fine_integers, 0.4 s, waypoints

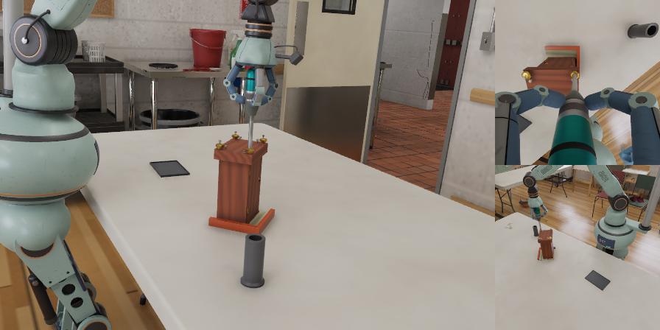R 362 -411 306, -3 0 -100, -98 -19 3, 28, tips 0 -25 132, 16 8 131, -21 9 130. Base. Camera -193 -1315 494, 50 82 -29, 86 -51 6
36158,-41099,30626,24058,-19948,-402,2808,0,-2481,13156,1601,849,13072,-2122,937,13045,0,0,0

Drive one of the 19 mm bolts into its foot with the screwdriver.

36135,-41083,30278,24041,-19944,-436,1331,0,-1372,12641,899,644,12772,-413,-360,11745,0,0,0
